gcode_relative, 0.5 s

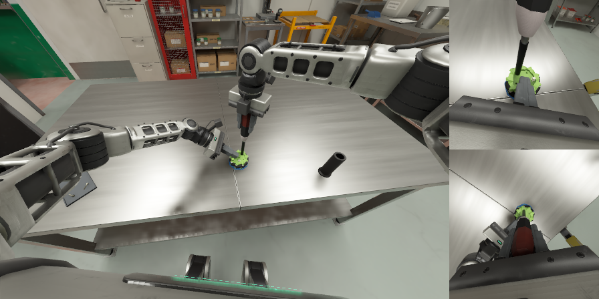R 500 -30 186, 0 0 -100, -47 -88 0, 30. L 489 -2 43, -7 -84 -54, -100 9 0, 0. Base. Head 5 50. Camera 116 7 519, 64 6 -77, 9 -100 0

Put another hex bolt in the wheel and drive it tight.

T1 G91 G1 X-0.2 Y0.0 Z11.8 A0.0 B0.0 C0.0 S19.8
